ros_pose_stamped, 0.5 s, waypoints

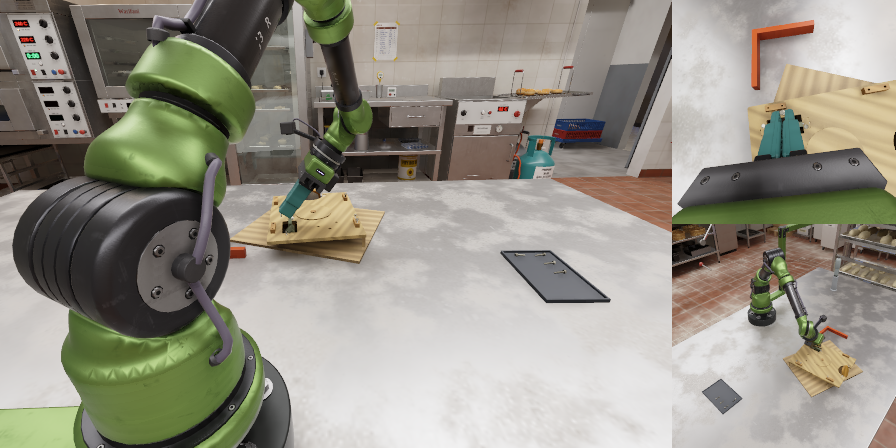R 414 -40 74, -7 61 -79, 100 9 -1, 6. Camera -174 -122 314, 90 -2 -43, -3 -100 -1
pose: {position: {x: 0.4140, y: -0.0405, z: 0.0740}, orientation: {x: -0.639, y: -0.699, z: -0.212, w: 0.242}}
gripper: {position: 0.0060}

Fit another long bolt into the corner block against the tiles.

pose: {position: {x: 0.4118, y: -0.0274, z: 0.0703}, orientation: {x: -0.638, y: -0.699, z: -0.212, w: 0.242}}
gripper: {position: 0.0036}
